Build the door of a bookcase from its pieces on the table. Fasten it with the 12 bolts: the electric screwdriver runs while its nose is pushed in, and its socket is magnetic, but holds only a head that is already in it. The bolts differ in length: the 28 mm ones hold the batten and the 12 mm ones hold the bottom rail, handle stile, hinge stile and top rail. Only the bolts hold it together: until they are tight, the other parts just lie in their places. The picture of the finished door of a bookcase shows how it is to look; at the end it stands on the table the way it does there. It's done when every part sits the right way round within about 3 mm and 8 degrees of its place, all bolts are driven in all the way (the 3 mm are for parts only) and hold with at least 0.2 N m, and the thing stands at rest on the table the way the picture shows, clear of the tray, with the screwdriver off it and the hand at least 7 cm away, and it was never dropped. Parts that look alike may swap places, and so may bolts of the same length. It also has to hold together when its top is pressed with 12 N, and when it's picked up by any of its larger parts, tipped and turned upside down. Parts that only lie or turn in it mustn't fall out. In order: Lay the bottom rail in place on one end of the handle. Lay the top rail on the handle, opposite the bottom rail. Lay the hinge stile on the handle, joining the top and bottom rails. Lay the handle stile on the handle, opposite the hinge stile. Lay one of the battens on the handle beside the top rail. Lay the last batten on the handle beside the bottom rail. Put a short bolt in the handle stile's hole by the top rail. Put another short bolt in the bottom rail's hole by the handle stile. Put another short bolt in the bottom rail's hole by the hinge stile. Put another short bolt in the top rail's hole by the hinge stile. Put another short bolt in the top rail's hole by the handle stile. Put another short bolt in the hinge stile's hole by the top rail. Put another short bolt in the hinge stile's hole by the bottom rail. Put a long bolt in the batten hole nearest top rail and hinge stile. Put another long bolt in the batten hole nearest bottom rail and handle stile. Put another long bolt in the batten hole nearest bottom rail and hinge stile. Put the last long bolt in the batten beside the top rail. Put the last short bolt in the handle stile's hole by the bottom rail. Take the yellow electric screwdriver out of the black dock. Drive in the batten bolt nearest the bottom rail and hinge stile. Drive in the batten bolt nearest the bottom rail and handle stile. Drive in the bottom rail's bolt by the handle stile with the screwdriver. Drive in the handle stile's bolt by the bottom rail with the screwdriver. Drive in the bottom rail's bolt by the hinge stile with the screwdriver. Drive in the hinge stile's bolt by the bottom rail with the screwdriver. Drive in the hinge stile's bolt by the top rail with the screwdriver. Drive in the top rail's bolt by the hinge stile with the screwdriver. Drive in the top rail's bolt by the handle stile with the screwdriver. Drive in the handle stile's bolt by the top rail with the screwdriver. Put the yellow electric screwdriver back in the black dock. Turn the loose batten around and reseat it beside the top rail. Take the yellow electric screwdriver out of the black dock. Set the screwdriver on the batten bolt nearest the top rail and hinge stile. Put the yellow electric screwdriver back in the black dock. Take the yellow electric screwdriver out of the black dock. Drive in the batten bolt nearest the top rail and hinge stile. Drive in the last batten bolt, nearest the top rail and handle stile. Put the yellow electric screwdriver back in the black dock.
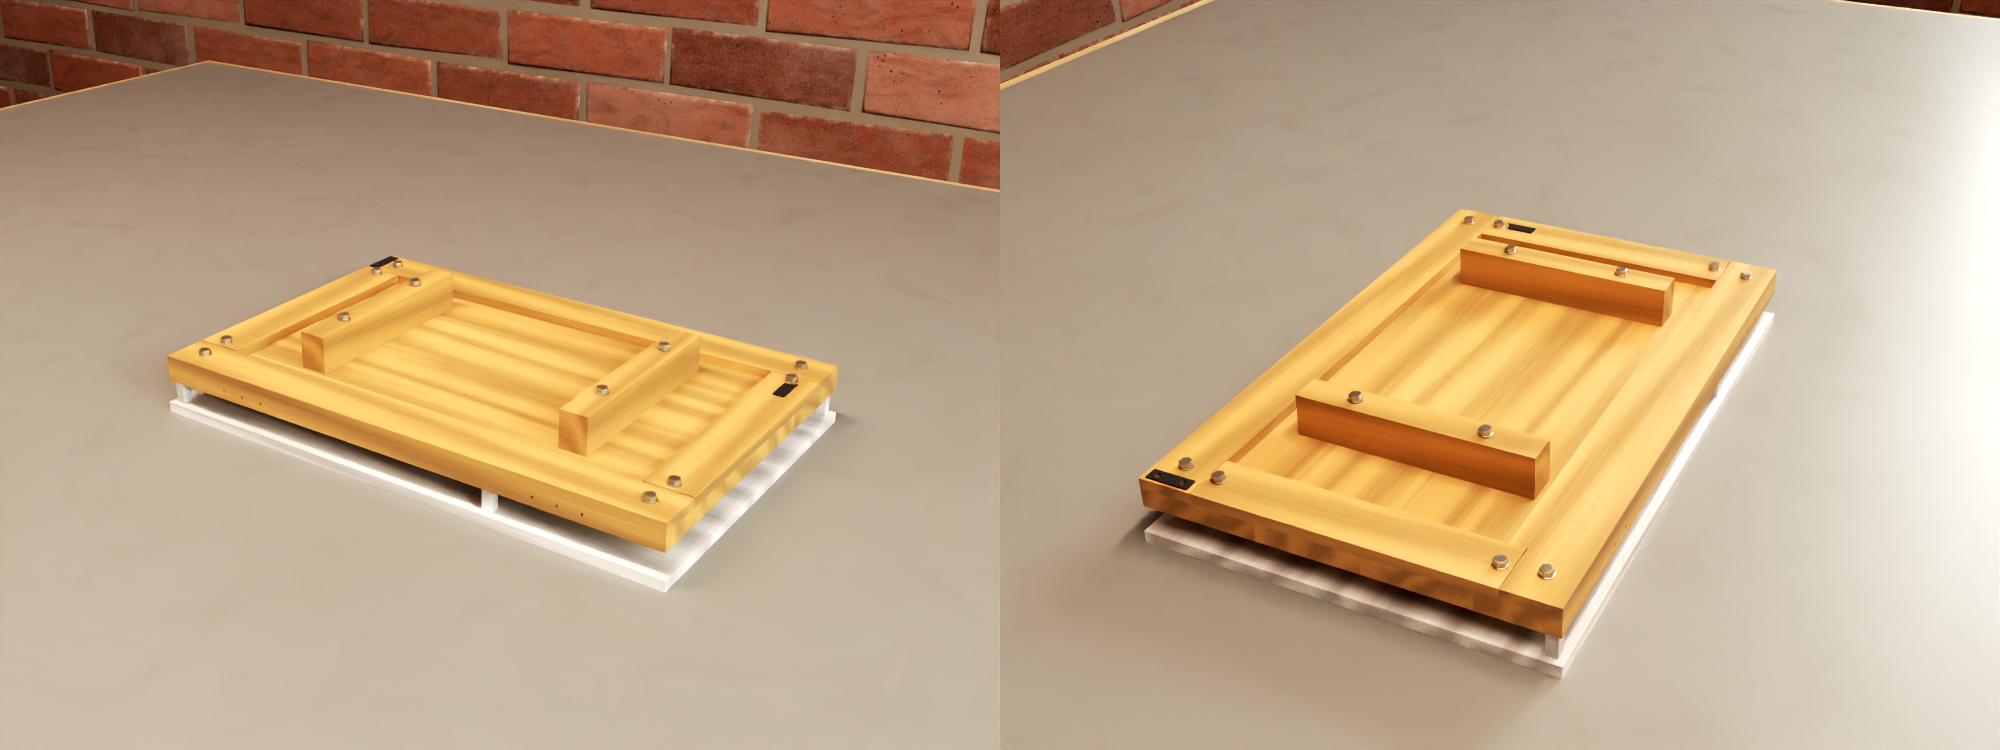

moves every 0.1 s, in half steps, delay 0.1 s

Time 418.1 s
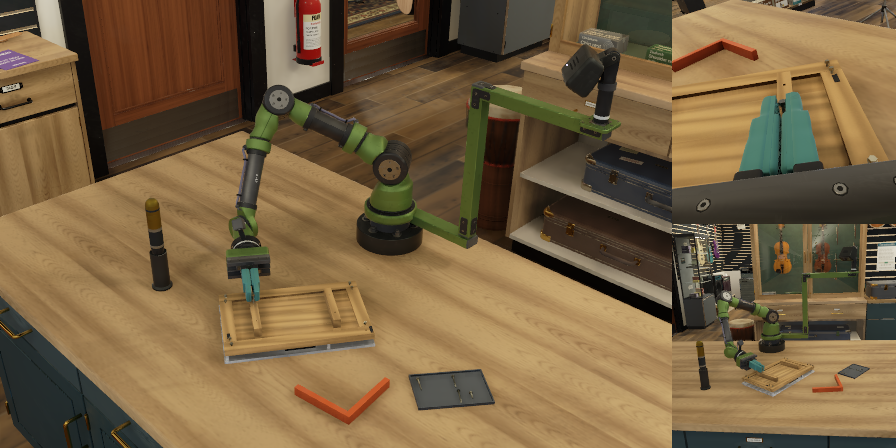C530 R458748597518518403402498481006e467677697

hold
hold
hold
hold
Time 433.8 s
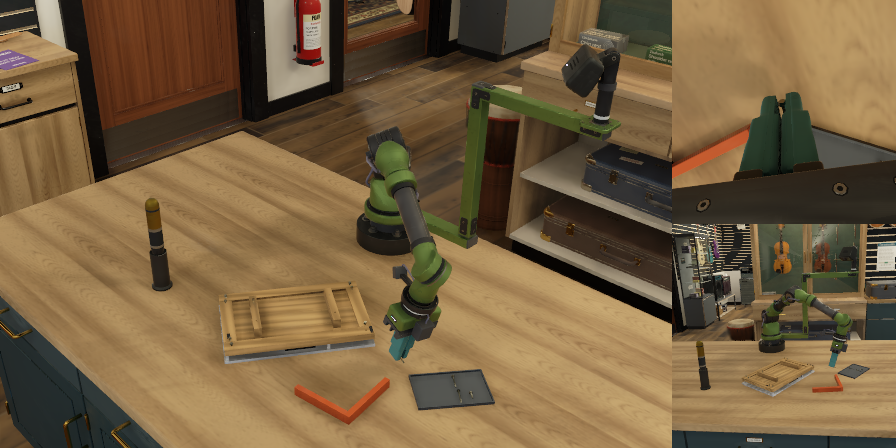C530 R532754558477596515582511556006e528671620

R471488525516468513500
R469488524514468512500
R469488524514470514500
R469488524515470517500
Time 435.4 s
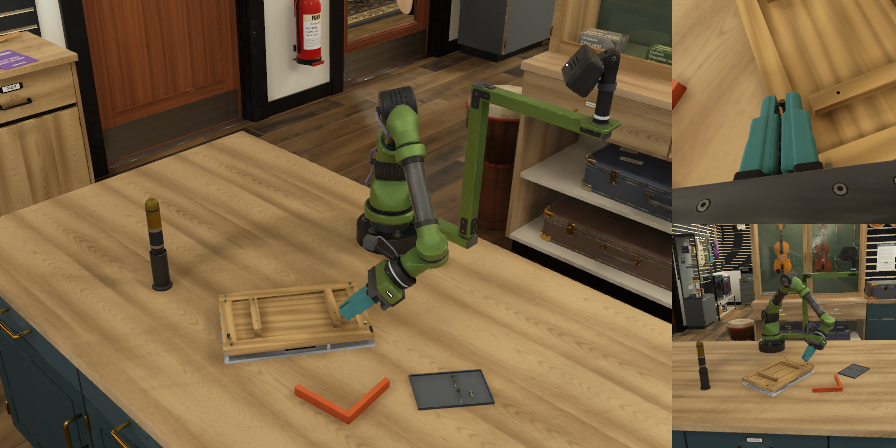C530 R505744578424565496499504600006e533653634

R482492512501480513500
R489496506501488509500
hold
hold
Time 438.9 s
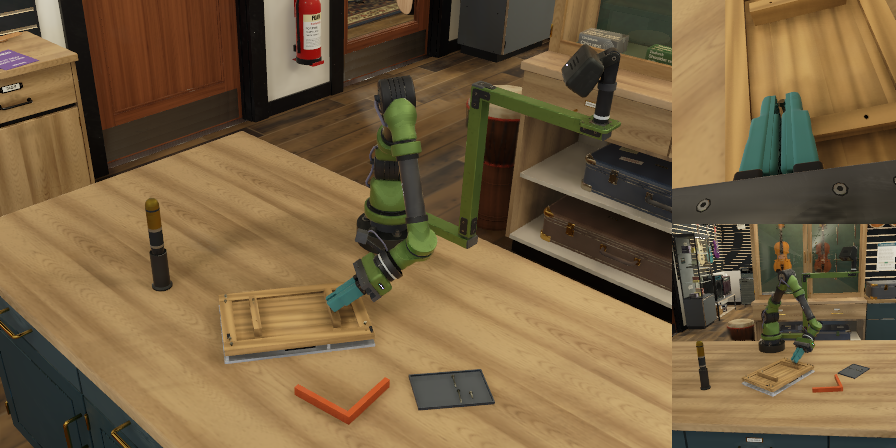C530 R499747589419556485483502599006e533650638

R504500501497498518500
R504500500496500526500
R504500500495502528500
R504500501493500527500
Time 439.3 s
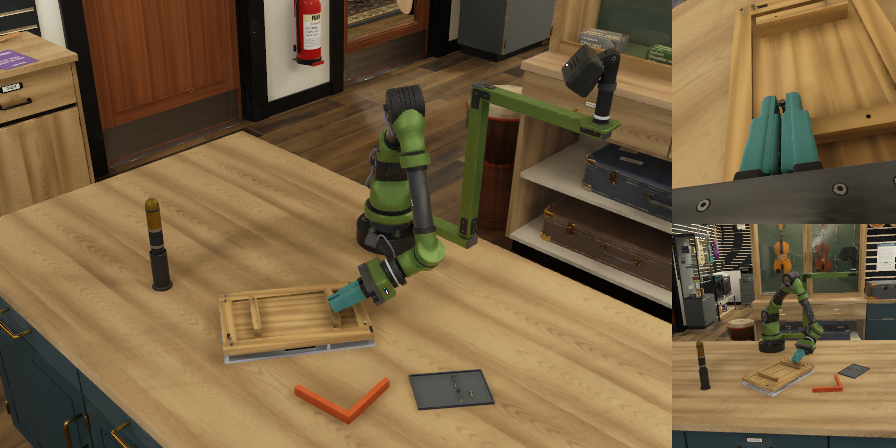C530 R500748589411543483482503598006e537653634

R504500501494500526500
R504502501495500524500
R504502501496500522500e523532475
R504502501497500518500
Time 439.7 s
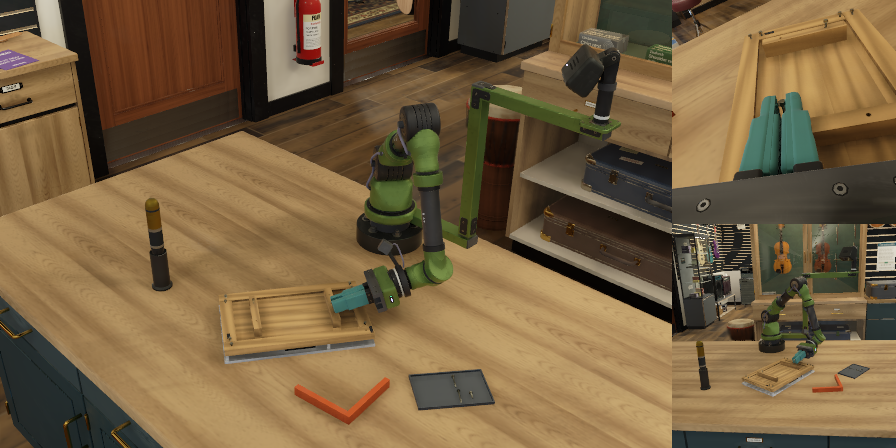C530 R501748589405525481482504598006e545660628

R502500501500500511500
R500500500
hold
hold
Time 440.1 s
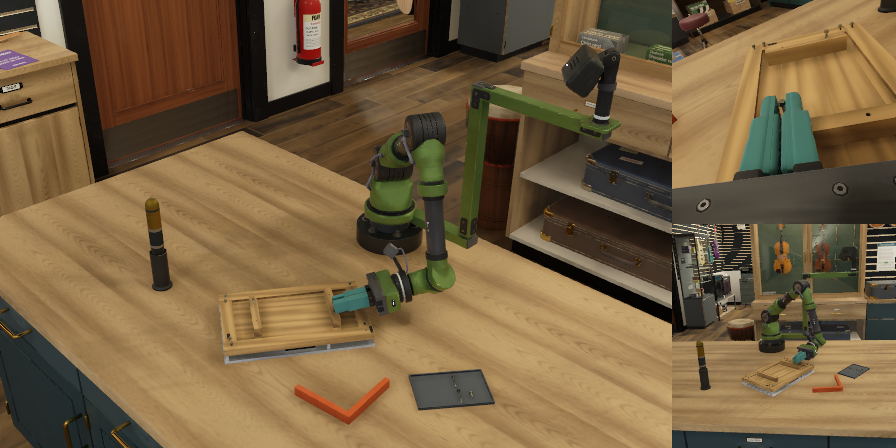C530 R501748590404518481481503598006e547664625

hold
hold
hold
hold
hold
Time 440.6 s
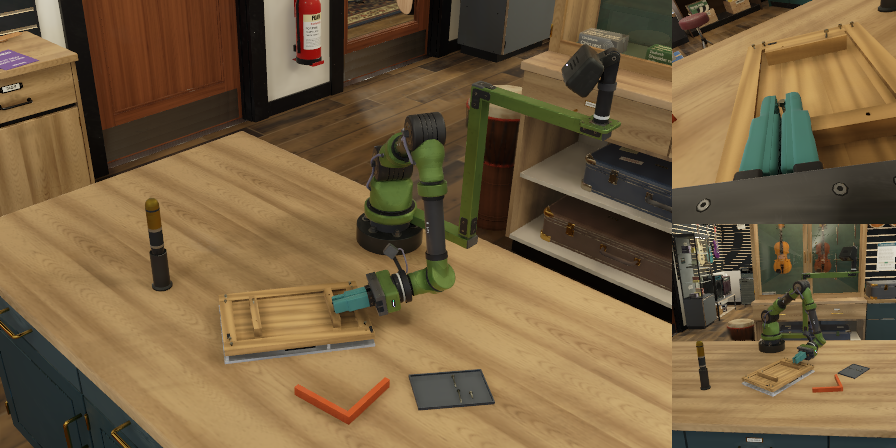C530 R501748590404518481481503598006e547664625

hold
hold
hold
hold
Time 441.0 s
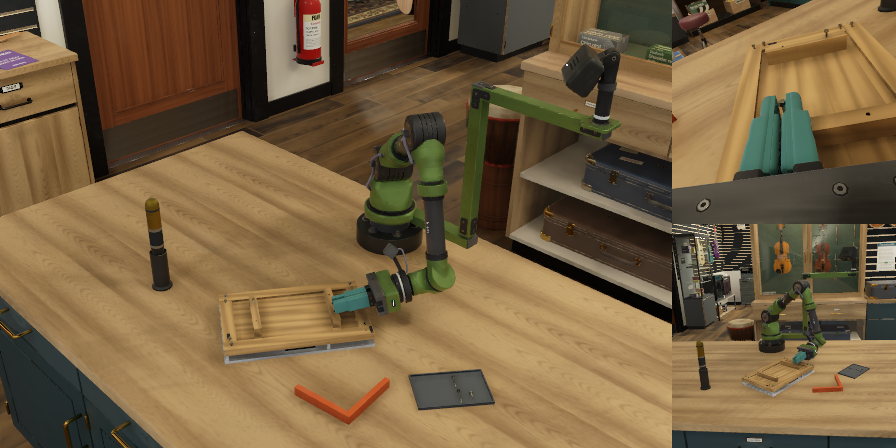C530 R501748590404518481481503598006e547664625

hold
hold
hold
hold
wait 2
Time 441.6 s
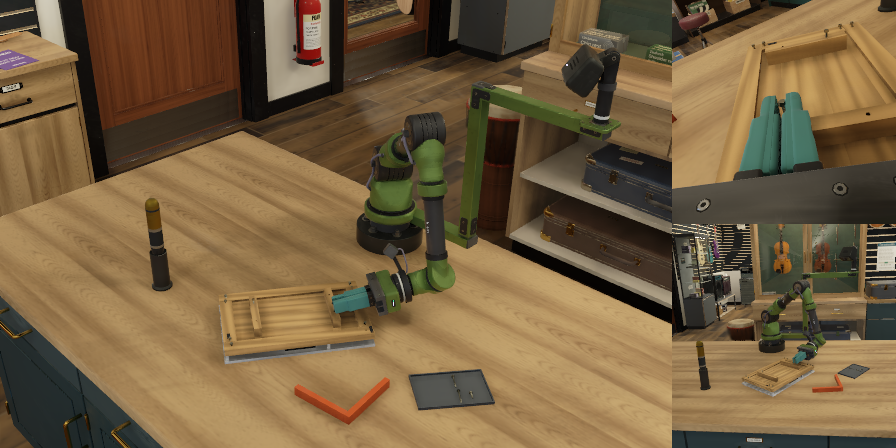C530 R501748590404518481481503598006e547664625

hold
hold
hold
hold
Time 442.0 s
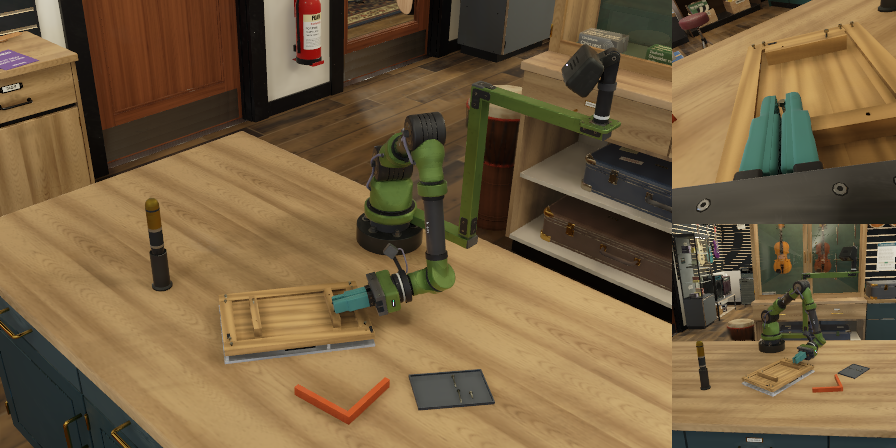C530 R501748590404518481481503598006e547664625

hold
hold
hold
hold
hold
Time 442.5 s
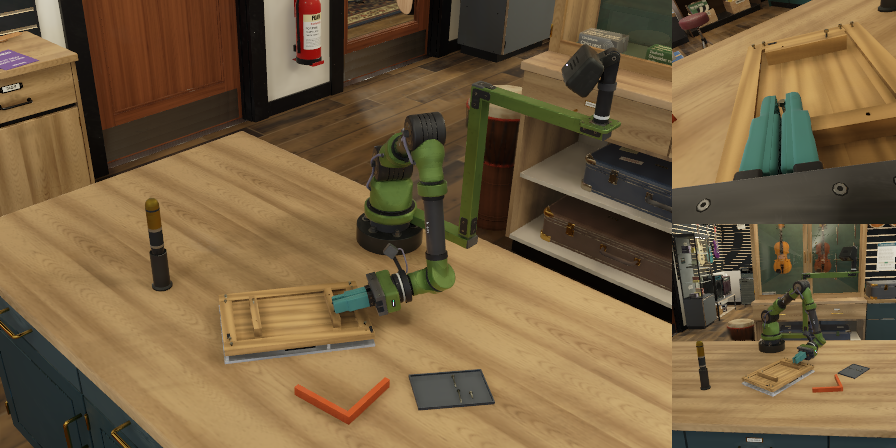C530 R501748590404518481481503598006e547664625

hold
hold
hold
R500500500500500500514
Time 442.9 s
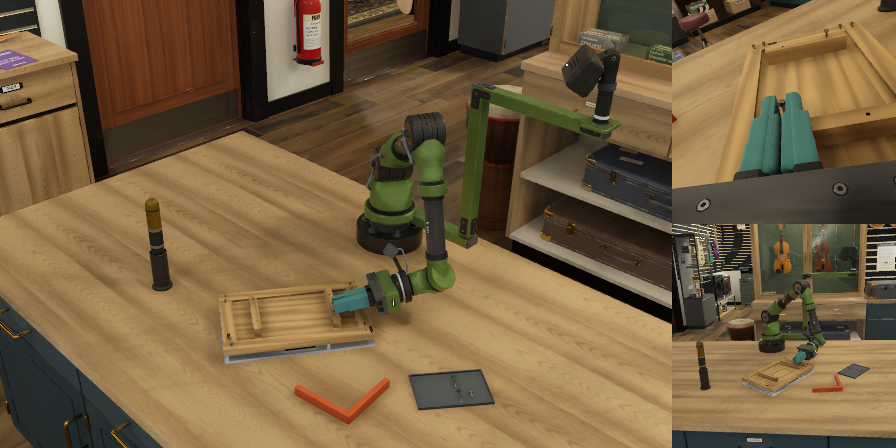C530 R501748590404518481481503598006e547664625

R500500500500500500506
hold
hold
hold
hold
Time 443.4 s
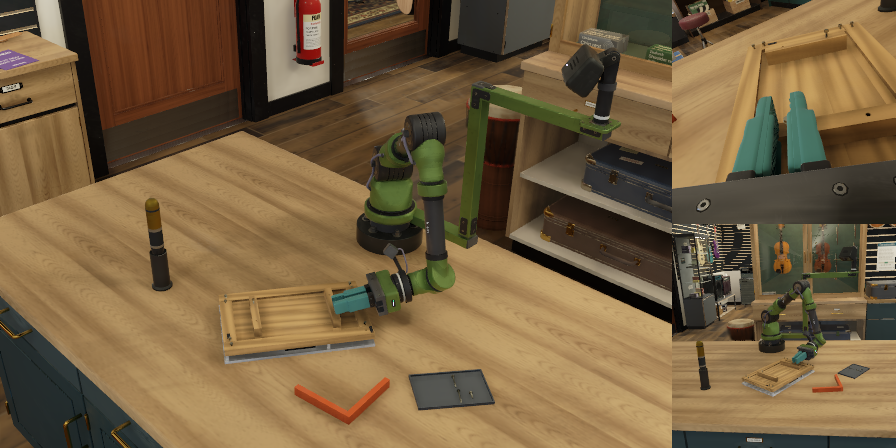C530 R501748590404518481481503598012e547664625

R502498501e492500499
R502494501
R504488500e488494504
R506484500
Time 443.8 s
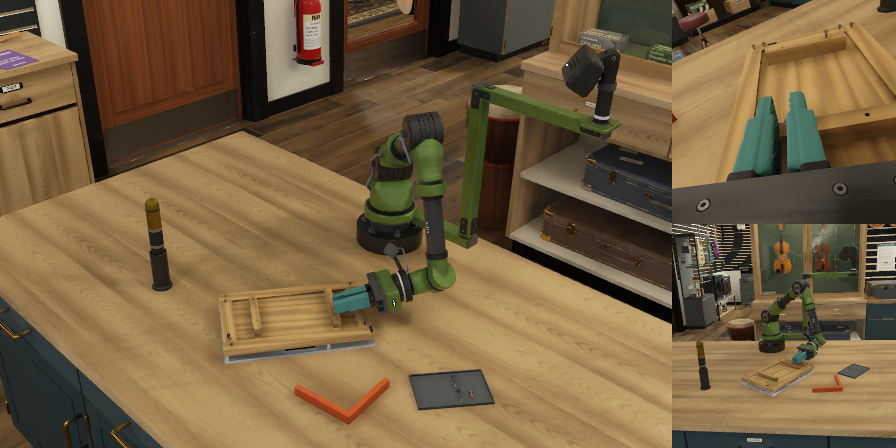C530 R501747590404519481481503598012e546664625

R506484500
R504488501
R503492499499504497500
R507492494500508494500
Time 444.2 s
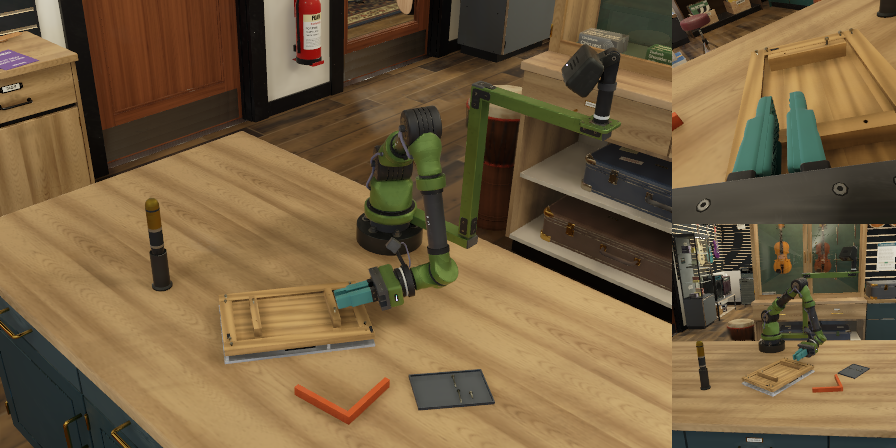C530 R502744590404519481481503598012e545661627

R514492491500514489500e488494504
R522498487502520484500
R526502484502524479500
R531506482501528477500
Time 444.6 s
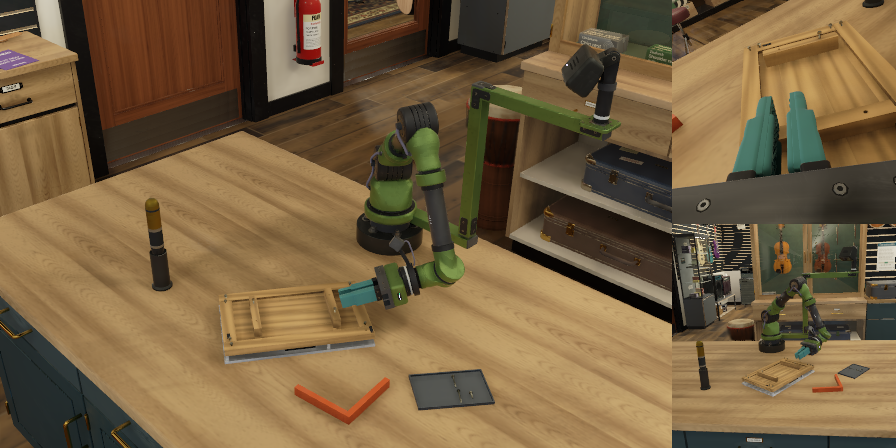C530 R505743588404526491492503600012e543660628

R534508479499528476500
R535508477499528476500
R534508479497530475500
R534508479497530475500
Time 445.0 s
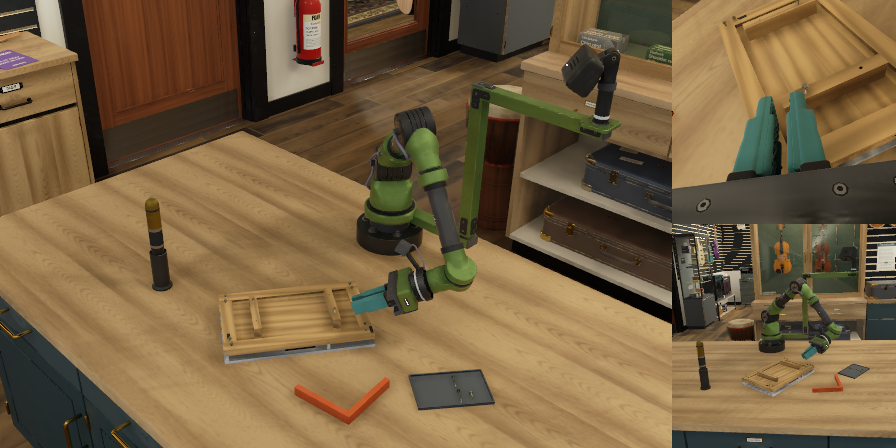C530 R512744584410543510513503599012e542663626

R537508478494528476500
R538506476493528475500
R538506476492528477500
R538506476490528477500
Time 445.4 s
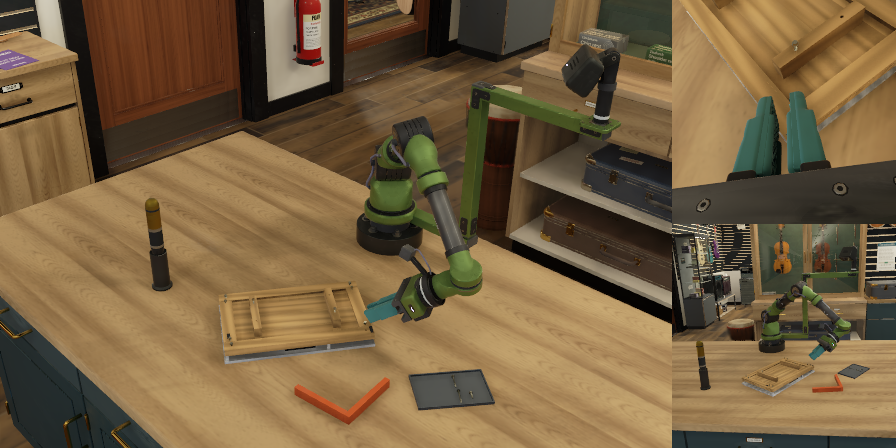C530 R520746579424559527535502594012e541667622

R538508476489528478500
R538506476487530478500
R538506474487530480500
R538506474487528480500
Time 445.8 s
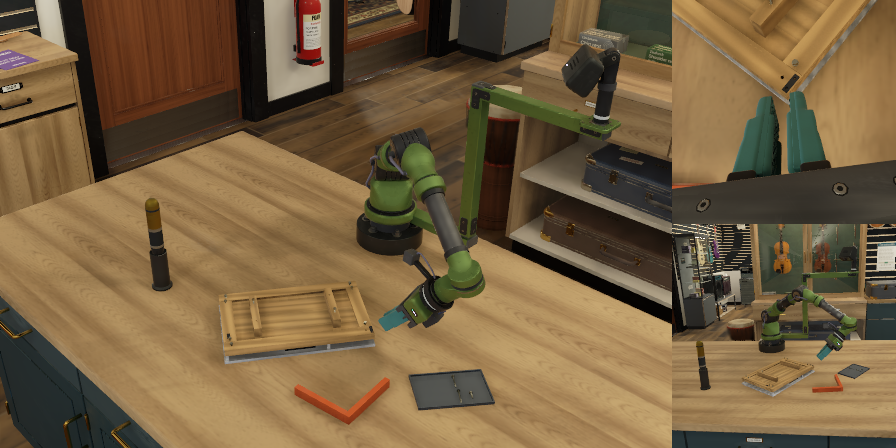C530 R529747574442573536555502584012e540672619

R538506474484528481500
R537506472481530482500
R538506470481530482500
R540506471481528482500
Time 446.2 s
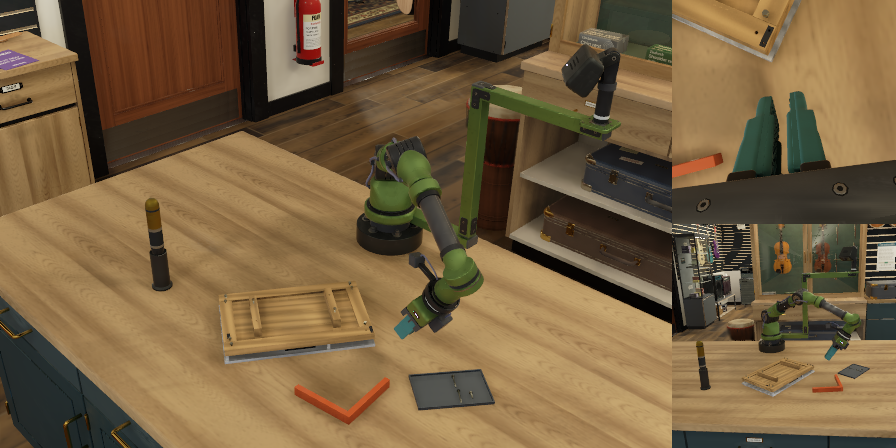C530 R537748568461584538572502569012e538676617

R537504472481528484500
R536502469480530486500
R536504469479530487500
R536504469478528489500
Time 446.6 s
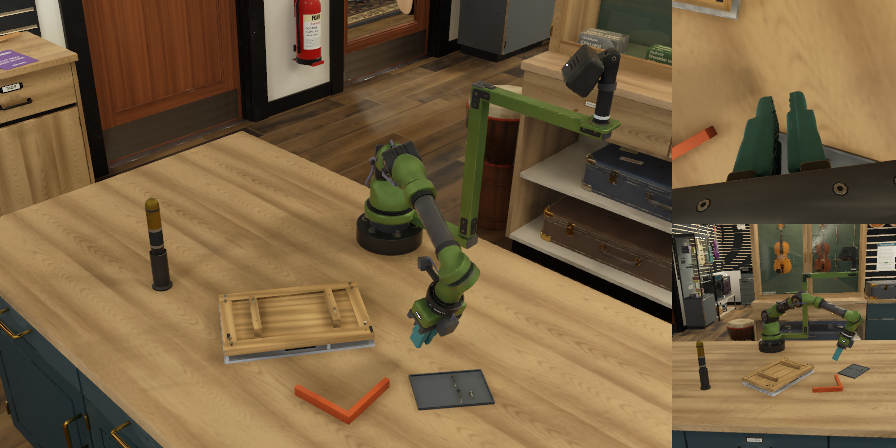C530 R545749561480593532586501551012e536678616

R537504467477528488500
R535502467476528490500
R535502467476528490500
R534502468477528493500
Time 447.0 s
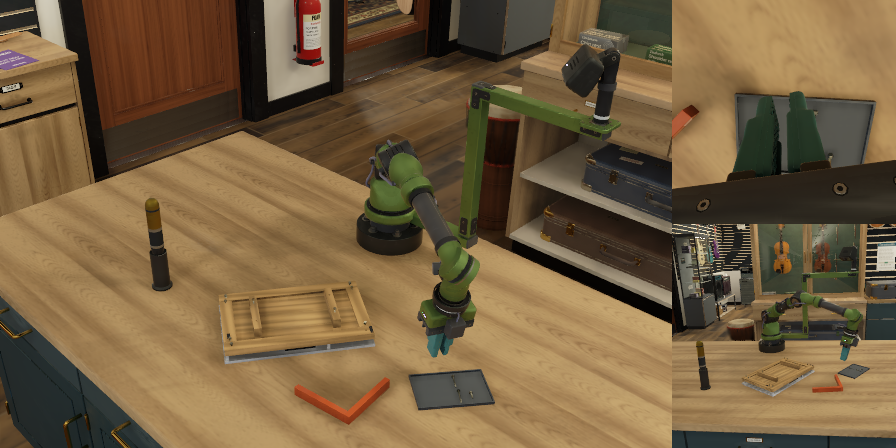C530 R553750554493598518595501532012e534677616

R531506471479526494500
R524514477483522495500
R516518487486516497500
R508522497492508499500
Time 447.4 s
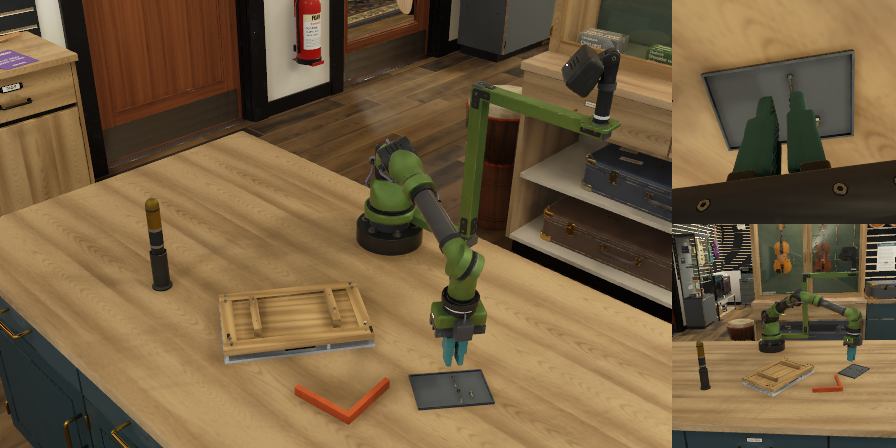C530 R559752548500600504599500513012e534676617

R504516500496504499500
R502508501
hold
hold
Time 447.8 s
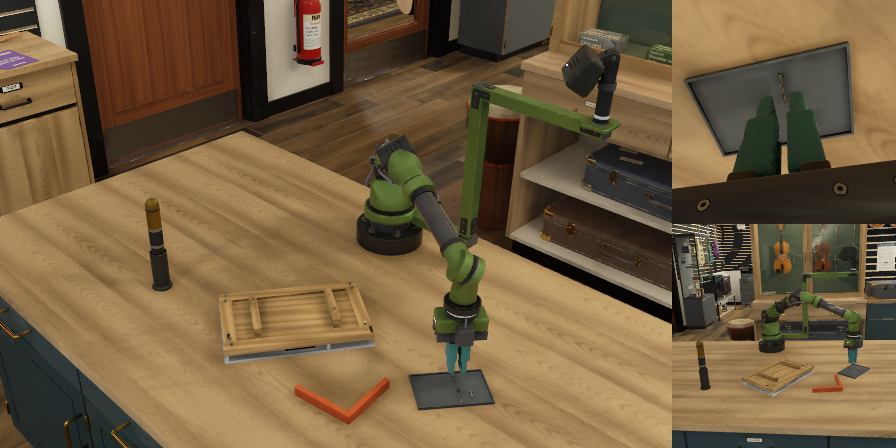C530 R561755548501600500600499509012e533675617

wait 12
R500502500
R499508504
R500516506
R499524508499502502500e490504498
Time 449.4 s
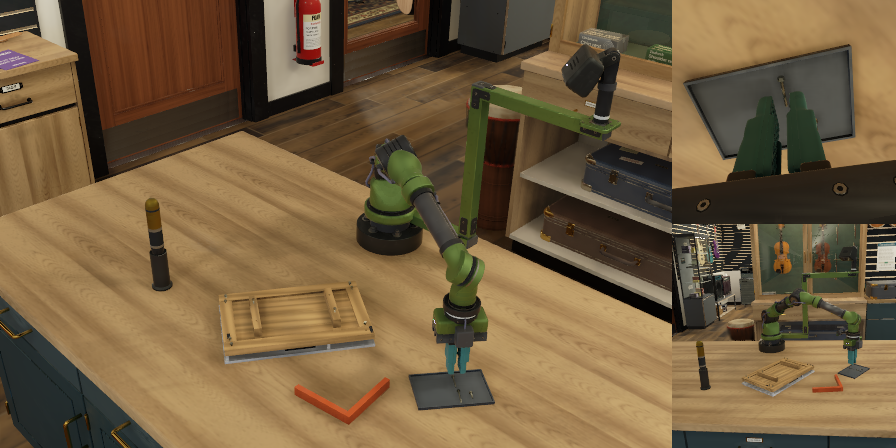C530 R561756548501600500600499509012e533675617

R500530511
R499528508500502500500
R499522504
R497516501
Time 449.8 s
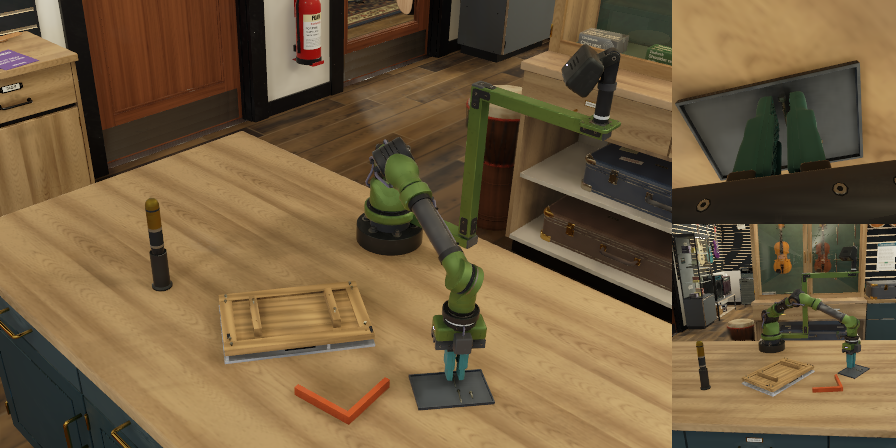C530 R560762550500600500600500508012e532676617

R500510500
R500506500
hold
hold
